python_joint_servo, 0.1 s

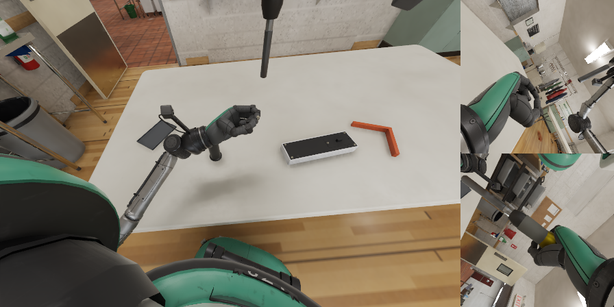R joints 90 27 -47 104 -65 48 70, 449 122 509, 56 82 -7, -83 56 -7, 0, tips 35 61 104, 20 35 71, 5 35 71, -9 31 66, -21 30 63. L joints -6 21 -1 127 108 -42 23, 413 64 236, -8 -96 26, -100 8 -1, 0, tips 17 -39 106, 19 -52 107, 7 -44 70, -10 -40 63, -22 -40 57. Torso joints 209. Base. Head 20 46. Camera 145 28 486, 52 24 -82, 34 -94 -6
right.servo_j([1.569, 0.463, -0.824, 1.818, -1.129, 0.840, 1.218])
right.gripper.move(0.000)
right.move_thumb(0.035, 0.061, 0.104)
right.move_index(0.020, 0.035, 0.071)
right.move_middle(0.005, 0.035, 0.071)
right.move_ring(-0.009, 0.031, 0.066)
right.move_little(-0.021, 0.030, 0.063)
left.servo_j([-0.107, 0.360, -0.024, 2.217, 1.886, -0.728, 0.401])
left.gripper.move(0.000)
left.move_thumb(0.017, -0.039, 0.106)
left.move_index(0.019, -0.052, 0.107)
left.move_middle(0.007, -0.044, 0.070)
left.move_ring(-0.010, -0.040, 0.063)
left.move_little(-0.022, -0.040, 0.057)
torso.move(0.209)
base.move(0.000, 0.000, 0.000)
head.move(0.348, 0.804)

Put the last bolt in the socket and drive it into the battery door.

right.servo_j([1.498, 0.453, -0.817, 1.816, -1.086, 0.876, 1.125])
right.move_thumb(0.034, 0.064, 0.103)
right.move_index(0.021, 0.045, 0.056)
right.move_middle(0.005, 0.045, 0.055)
right.move_ring(-0.010, 0.043, 0.053)
right.move_little(-0.022, 0.039, 0.048)
left.servo_j([-0.105, 0.341, -0.023, 2.206, 1.903, -0.741, 0.365])
left.move_thumb(0.017, -0.040, 0.105)
left.move_index(0.019, -0.051, 0.107)
left.move_little(-0.021, -0.040, 0.057)
head.move(0.348, 0.805)
